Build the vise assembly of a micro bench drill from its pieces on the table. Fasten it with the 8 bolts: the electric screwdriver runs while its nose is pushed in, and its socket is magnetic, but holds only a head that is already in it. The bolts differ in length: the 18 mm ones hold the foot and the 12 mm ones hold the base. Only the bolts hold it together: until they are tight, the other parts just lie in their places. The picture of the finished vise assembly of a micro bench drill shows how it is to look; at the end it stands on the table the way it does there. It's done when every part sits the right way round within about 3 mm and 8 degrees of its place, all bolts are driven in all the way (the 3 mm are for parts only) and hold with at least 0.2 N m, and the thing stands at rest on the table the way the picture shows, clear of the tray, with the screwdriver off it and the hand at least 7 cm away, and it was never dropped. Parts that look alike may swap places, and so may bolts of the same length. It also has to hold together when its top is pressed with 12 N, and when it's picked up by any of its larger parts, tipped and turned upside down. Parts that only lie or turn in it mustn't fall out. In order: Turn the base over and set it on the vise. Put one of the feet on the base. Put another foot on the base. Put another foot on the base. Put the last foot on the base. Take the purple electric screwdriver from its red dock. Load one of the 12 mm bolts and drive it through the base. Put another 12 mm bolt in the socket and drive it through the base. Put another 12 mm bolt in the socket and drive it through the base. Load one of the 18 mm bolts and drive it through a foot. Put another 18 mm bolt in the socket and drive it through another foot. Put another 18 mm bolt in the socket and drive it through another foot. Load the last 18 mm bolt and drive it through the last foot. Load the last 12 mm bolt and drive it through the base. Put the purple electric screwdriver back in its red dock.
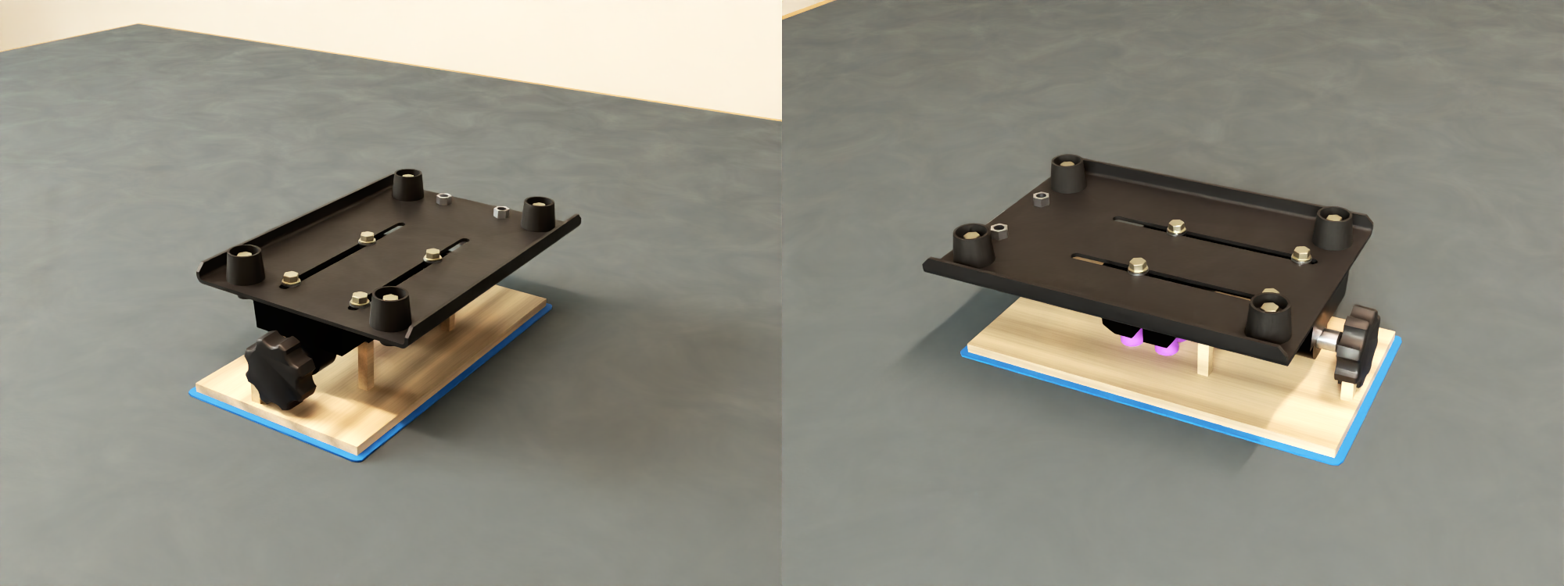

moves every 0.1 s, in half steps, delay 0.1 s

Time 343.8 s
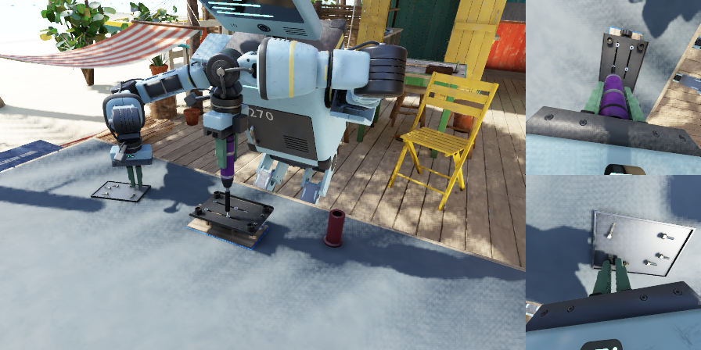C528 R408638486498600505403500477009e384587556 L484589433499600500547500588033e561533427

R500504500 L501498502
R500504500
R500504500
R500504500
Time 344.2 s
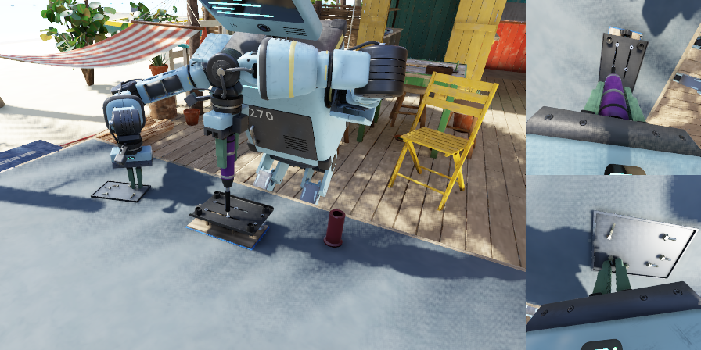C528 R408639486499600505403500477009e384587556 L484589433499600500547500588033e561533427

R500504500
R500504500
R500500500
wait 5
R500500500500500500491
hold
hold
hold
hold
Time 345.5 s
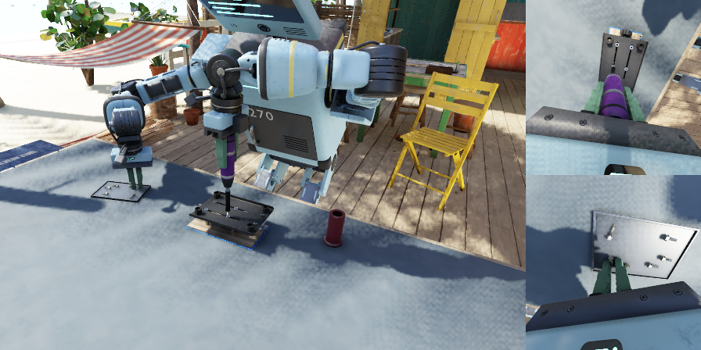C528 R408639485499600505403500477009e384587556 L484589433499600500547500588033e561533427

hold
hold
hold
hold
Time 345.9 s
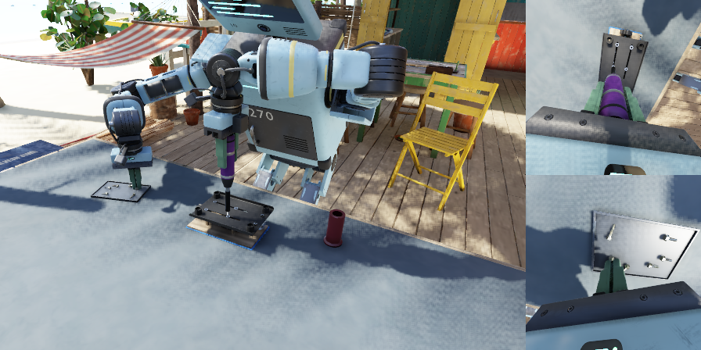C528 R408639485499600505403500477002e384587556 L484589433499600500547500588033e561533427

hold
hold
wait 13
L500500500
L500502500
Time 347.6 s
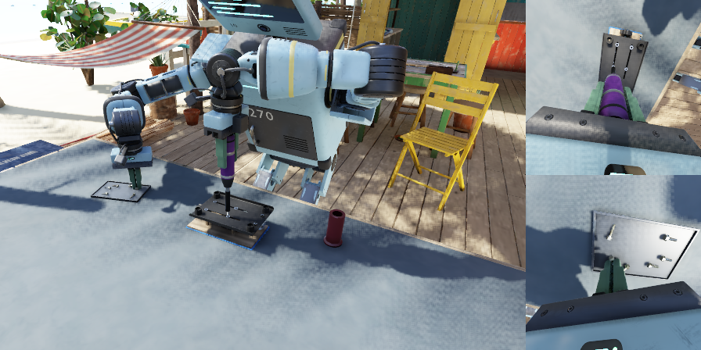C528 R408639485499600505403500477002e384587556 L484589433499600500547500588033e561533427

L500504500
L500506500
L500506500
L500504500
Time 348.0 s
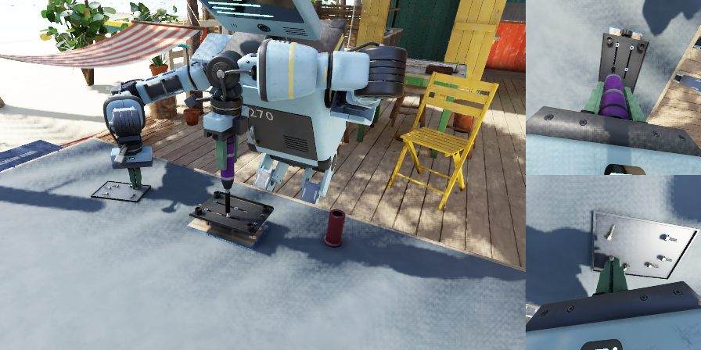C528 R408639485499600505403500477002e384587556 L484591433499600500547500588033e561533427

L500504500
L500504500
L500504500
L500504500
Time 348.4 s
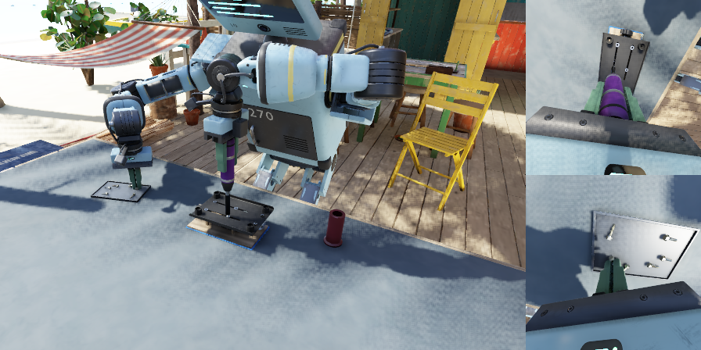C528 R408639485499600505403500477002e384587556 L484592433499600500547500588033e561534427

L500504500
hold
L500498500
hold
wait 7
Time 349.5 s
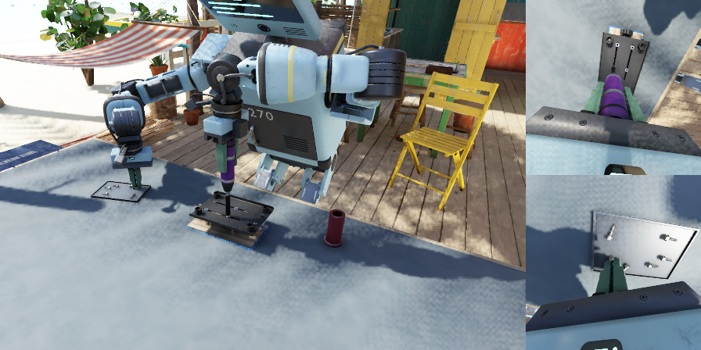C528 R408639485499600505403500477002e384587556 L484592433500600500547500588033e561534427

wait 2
L500504500
L500510500
L500512500
L500512500
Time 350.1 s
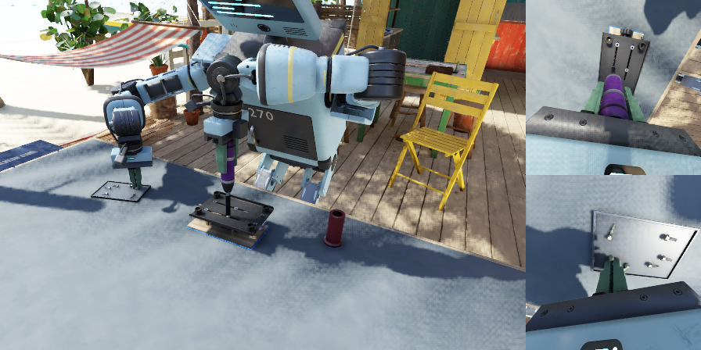C528 R408639486498600505403500477002e384587556 L484593433500600500547500588033e561535426

hold
hold
L500510500
hold
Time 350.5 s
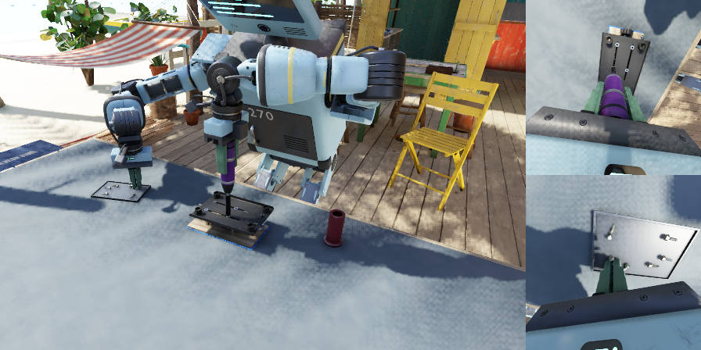C528 R408639486499600505403500477002e384587556 L484593433500600500547500588033e561535426

hold
L499510498
hold
L500510500
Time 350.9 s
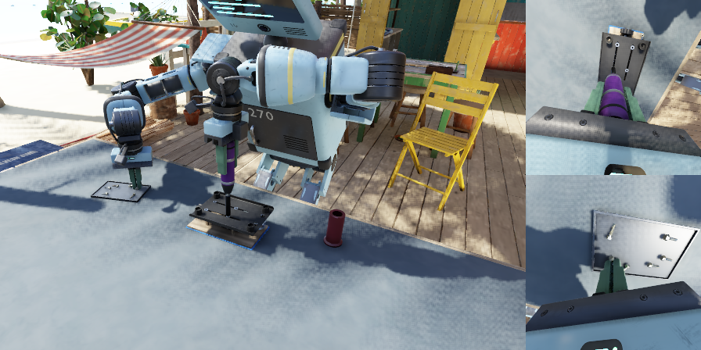C528 R408639486498600505403500477002e384587556 L484593433500600500547500588033e561535426

L500510500
L500510500
hold
L500512500
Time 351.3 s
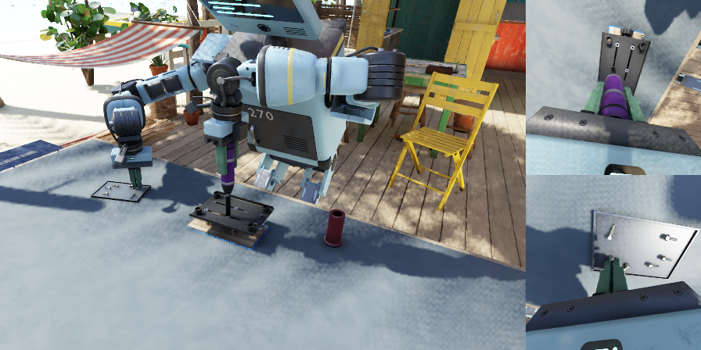C528 R408639486499600505403500477002e384587556 L484594433500600500547500588033e561535426

hold
hold
hold
hold
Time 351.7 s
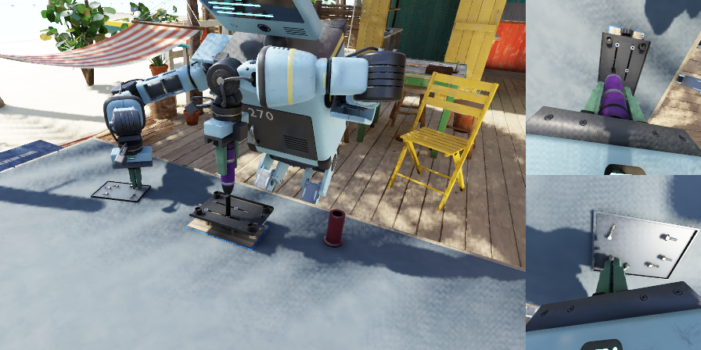C528 R408639486498600505403500477002e384587556 L484594433500600500547500588033e561535426

hold
hold
L500512500
hold
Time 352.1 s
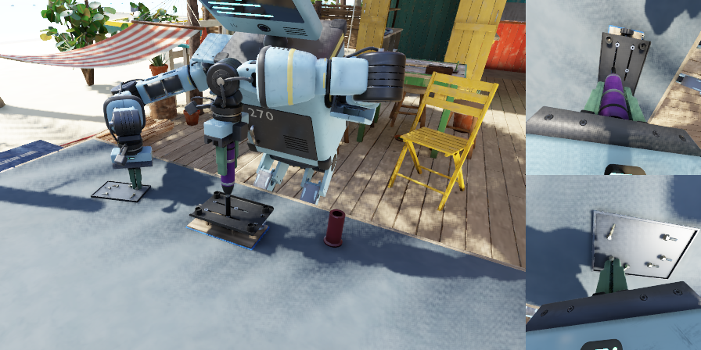C528 R408639486498600505403500477002e384587556 L484594433500600500547500588033e561535426

hold
hold
hold
hold
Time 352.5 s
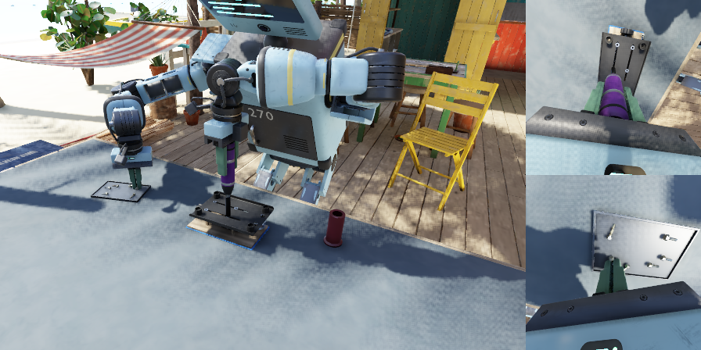C528 R408639486498600505403500477002e384587556 L484594433500600500547500588033e561535426

hold
L499512498
hold
hold
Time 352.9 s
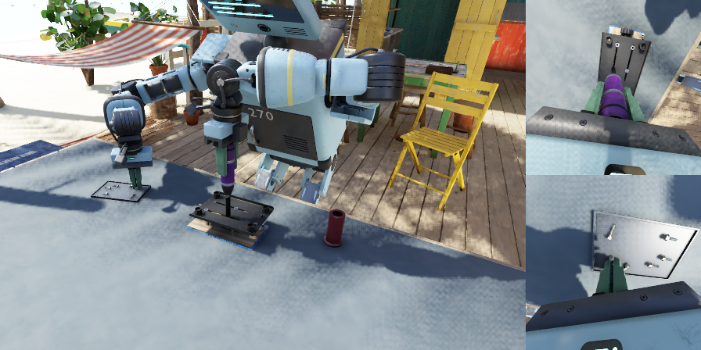C528 R408639486498600505403500477002e384587556 L484594433500600500547500588033e561536426

hold
hold
hold
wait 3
Le473726472
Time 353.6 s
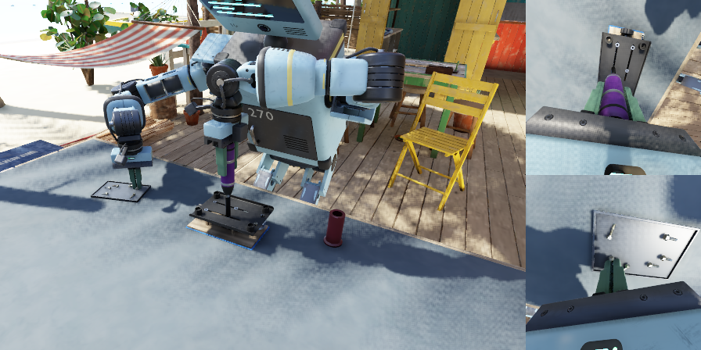C528 R408639486498600505403500477002e384587556 L484594433500600500547500588033e561536426

hold
hold
hold
hold
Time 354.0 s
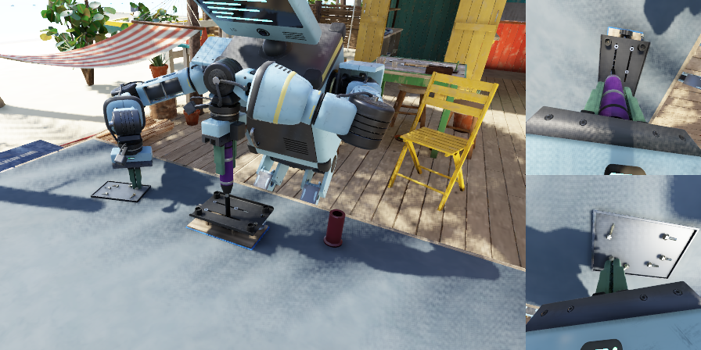C528 R407639486498600504403499477002e384589556 L483594434500600499549501587033e557561422

hold
L502510499
hold
hold
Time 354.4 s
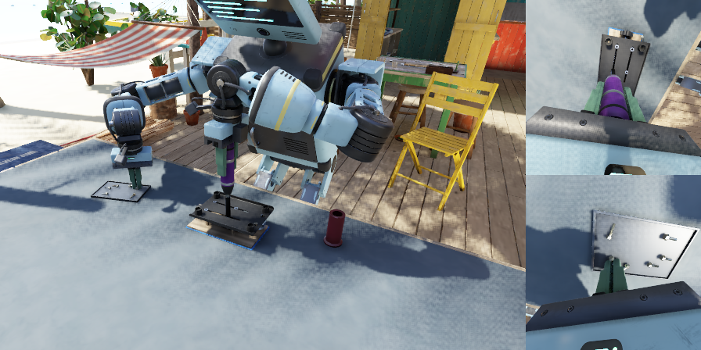C528 R408639486498600505403500477002e384589556 L484595433498600501547500588033e557564422

hold
hold
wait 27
R500492500 L503500498
R502472499 L502474499e503462501
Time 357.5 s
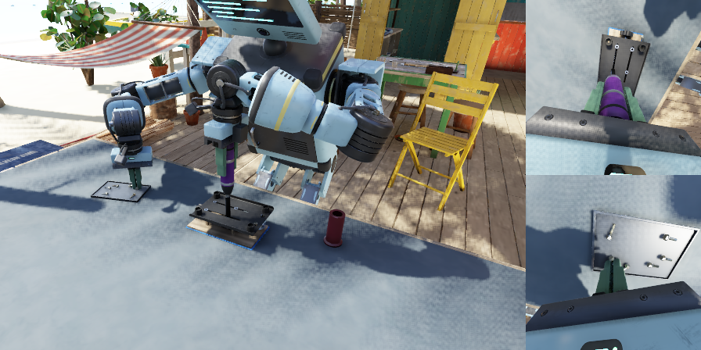C528 R408639486499600505403500477002e384589556 L484595433498600501547500588033e557564422

R513454494492498495500 L499450503e500430504
R545450481470492483500 L487436517e489416512
R575458469451486472500e495498545 L474442538e477418517
R590470462441484466500 L462462552e467430523
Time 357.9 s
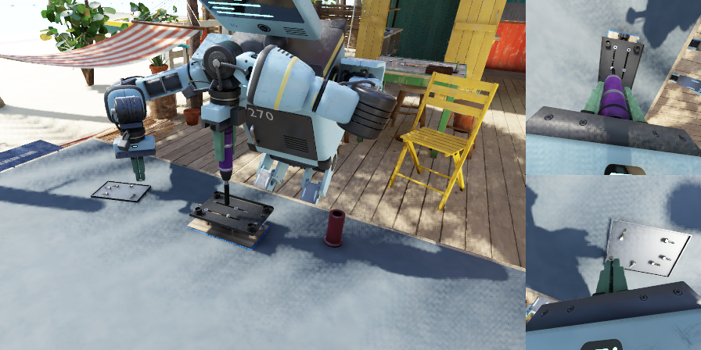C528 R414629482507599490404504473002e383585558 L482584435499600500547500588033e556551423

R599476462435484465500e498518558 L455476559
R600466456430486468500 L450474562e446468527
R601468458431486470500 L451480564
R598468460432488472500 L452482563
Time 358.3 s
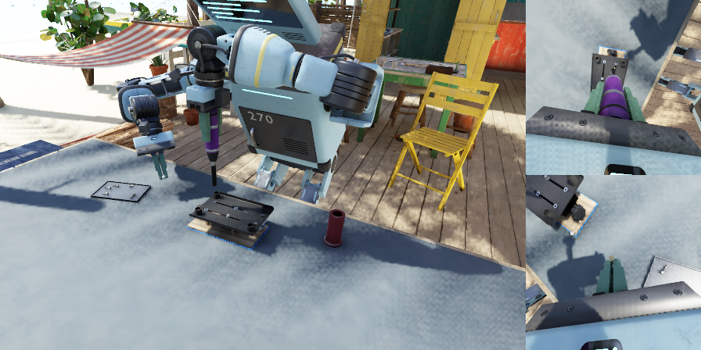C528 R435623474532579448410509458002e383588570 L472579449500600500547500588033e547541429

R589470465434490473500 L455484559
R576470471441492478500e517540515 L459484552
R563474479452494483500e515534505 L466486543
R548480486464496487500e513530499 L474488533
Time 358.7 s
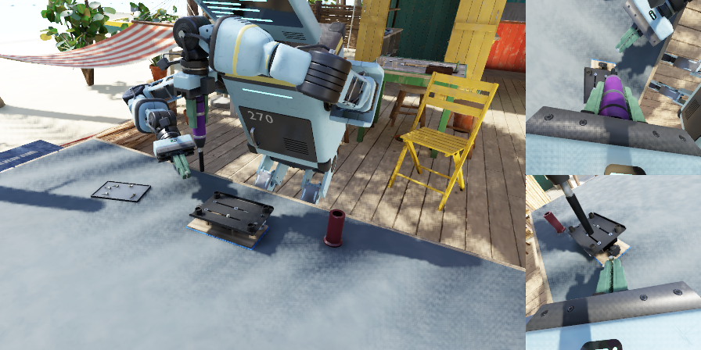C528 R453617467548543423414503449002e387596575 L462576461500600500547500588033e535538435

R532488491476498492500 L482492523
R517496497488500496500e506514498 L491496513
hold
hold
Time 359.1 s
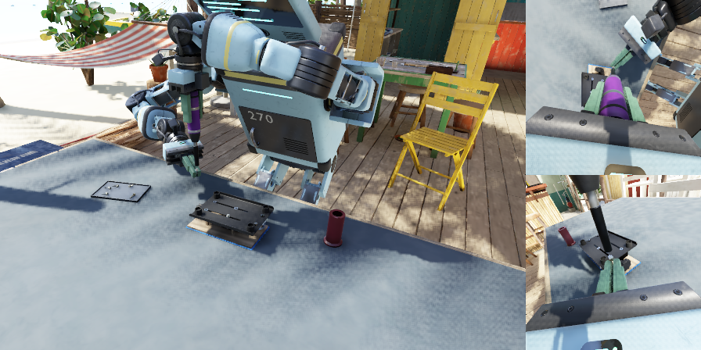C528 R459615465550528418415500447002e389601574 L459574465499600500547500588033e530536439

hold
hold
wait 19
L498502501
L496508505
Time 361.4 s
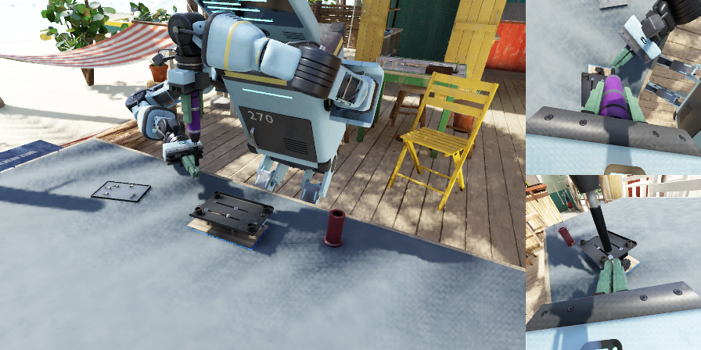C528 R459615465550528418415500447002e389601574 L459575465499600500547500588033e530536439

L496512505
R500498500 L498510501e503500498
L502508499
L502506499
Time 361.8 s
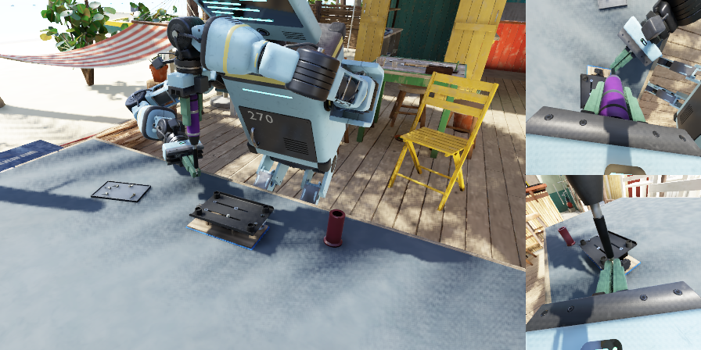C528 R459614465550528418415500447002e389600574 L458577466499600500547500588033e529537439

L500506500
L500504500
L501506502
L501508502
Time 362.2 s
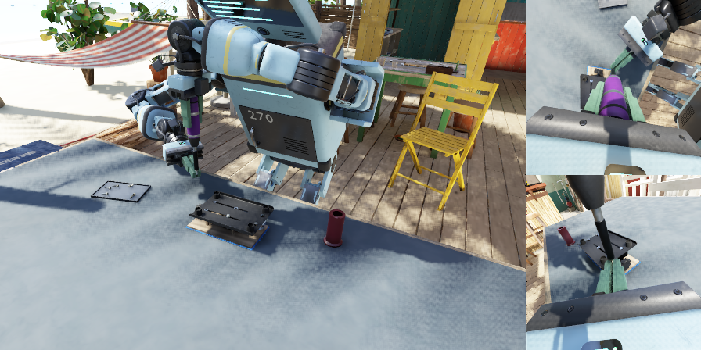C528 R459615465550528418415500447002e389600574 L458578466499600500547500588033e530537438

L500510500
L500510500
hold
hold
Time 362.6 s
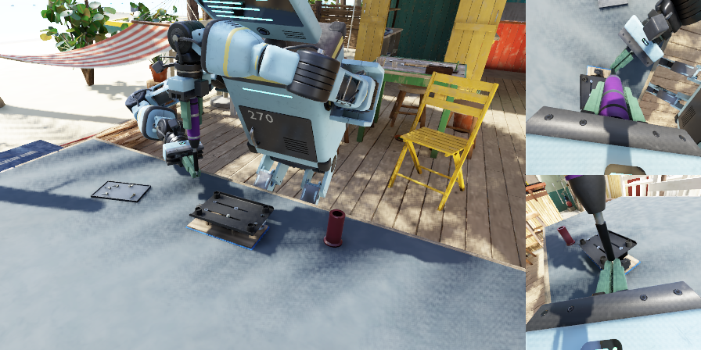C528 R459615465550529418415500447002e389600574 L458579466499600500547500588033e530538438

hold
hold
hold
hold
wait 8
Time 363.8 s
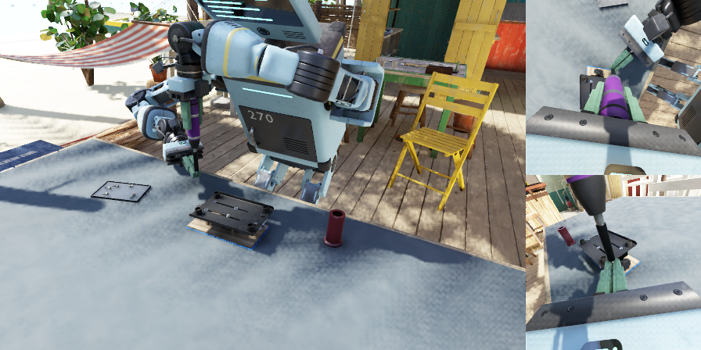C528 R459615465550528418415500447002e389600574 L458579466499600500547500588033e530538438

hold
hold
hold
hold
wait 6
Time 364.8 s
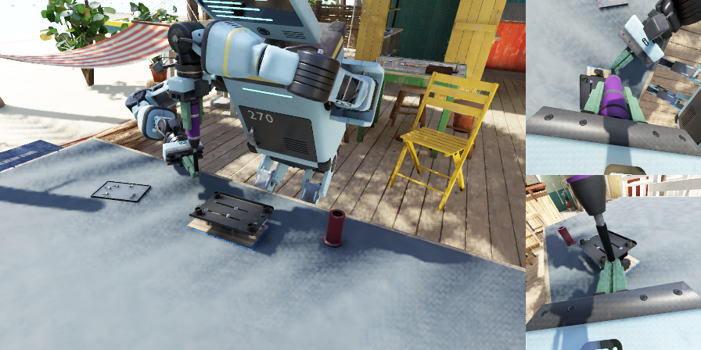C528 R459615465550528418415500448002e389600574 L458579466499600500547500588033e530538438

hold
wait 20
L501504502
hold
hold
